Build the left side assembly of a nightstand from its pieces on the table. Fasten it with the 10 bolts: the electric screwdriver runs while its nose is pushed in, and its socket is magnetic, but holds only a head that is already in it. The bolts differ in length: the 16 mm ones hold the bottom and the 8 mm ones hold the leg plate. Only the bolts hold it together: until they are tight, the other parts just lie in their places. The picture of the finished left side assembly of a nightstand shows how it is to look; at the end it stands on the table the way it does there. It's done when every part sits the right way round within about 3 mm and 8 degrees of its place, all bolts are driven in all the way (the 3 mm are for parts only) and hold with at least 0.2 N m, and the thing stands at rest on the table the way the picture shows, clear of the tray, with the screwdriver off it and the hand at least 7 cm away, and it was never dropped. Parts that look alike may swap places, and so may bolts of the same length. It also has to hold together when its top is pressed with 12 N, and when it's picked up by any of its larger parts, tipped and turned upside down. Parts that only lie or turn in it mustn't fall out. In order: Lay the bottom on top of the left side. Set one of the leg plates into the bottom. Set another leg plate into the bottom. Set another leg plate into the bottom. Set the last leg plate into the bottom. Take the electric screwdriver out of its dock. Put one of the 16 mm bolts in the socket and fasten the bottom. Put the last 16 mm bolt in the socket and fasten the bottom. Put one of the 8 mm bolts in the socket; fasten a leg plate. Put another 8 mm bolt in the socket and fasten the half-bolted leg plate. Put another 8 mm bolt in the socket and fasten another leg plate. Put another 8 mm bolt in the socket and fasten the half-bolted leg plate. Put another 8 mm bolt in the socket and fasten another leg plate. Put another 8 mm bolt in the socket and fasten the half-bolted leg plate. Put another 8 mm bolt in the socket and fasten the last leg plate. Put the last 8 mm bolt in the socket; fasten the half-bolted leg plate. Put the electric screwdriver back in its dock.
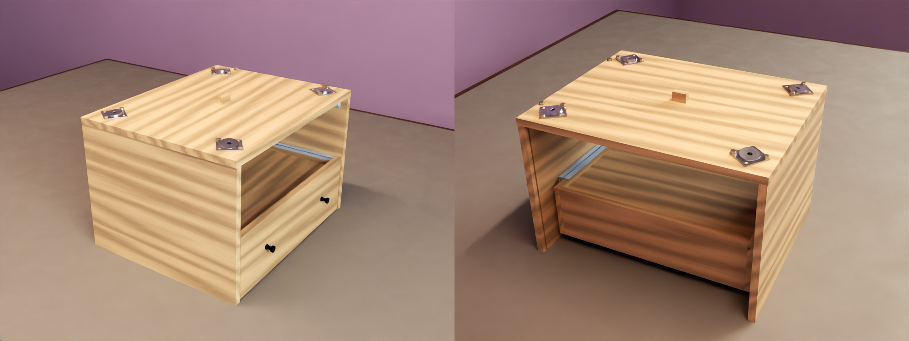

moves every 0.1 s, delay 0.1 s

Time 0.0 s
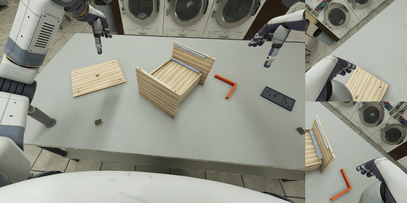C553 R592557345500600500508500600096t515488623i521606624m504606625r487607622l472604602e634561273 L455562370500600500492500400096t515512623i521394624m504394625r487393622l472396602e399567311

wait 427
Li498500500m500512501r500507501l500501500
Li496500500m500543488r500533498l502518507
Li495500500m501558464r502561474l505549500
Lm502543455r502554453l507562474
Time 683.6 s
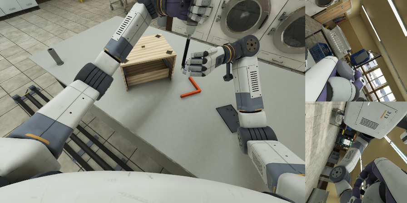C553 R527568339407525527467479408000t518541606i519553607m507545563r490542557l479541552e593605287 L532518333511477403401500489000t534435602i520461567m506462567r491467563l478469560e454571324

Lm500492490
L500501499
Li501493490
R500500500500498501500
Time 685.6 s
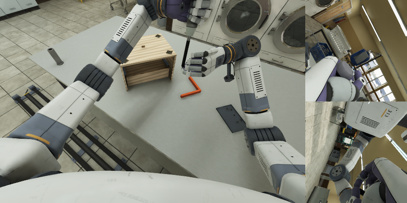C553 R527568339408526529465479409000t519541606i519554607m507545563r490542557l479541552e597603286 L532519333511477403401500488000t535435601i520461567m505462567r491467563l478469560e454572324

L500495501i502493490
L500494502
Rt500503498 L500494501t499498499
Rt500502499i501497498 L500495500i501493490
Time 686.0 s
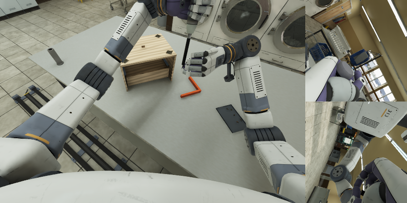C553 R527568339408526529465479409000t518542605i519553607m507545563r490542557l479541552e597603286 L532517334511477403401500488000t535435601i521461567m505462567r491467563l478469560e454571324

R500500500
L500500500
L500501500
hold
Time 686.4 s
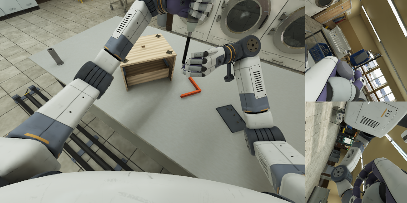C553 R527568339408526529465479409000t518542605i520553607m507545563r490542557l479541552e597603286 L532516334511477403401500488000t535435602i521461567m505462567r491467563l478469560e455570325

hold
Lm501492489
Li500493490
Lt499497499
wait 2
Lm500492489
hold
Li501493490
hold
Lm499492489
hold
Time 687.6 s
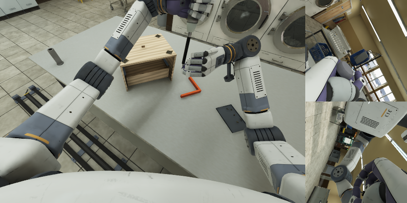C553 R527568339408526529465479409000t518542605i520553607m507545563r490542557l479541552e597603286 L532517334511477403401499488000t535435602i520461567m506462567r491467563l478469560e455570325

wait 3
Lt500497497
hold
hold
Lt499497498
Ll500490487
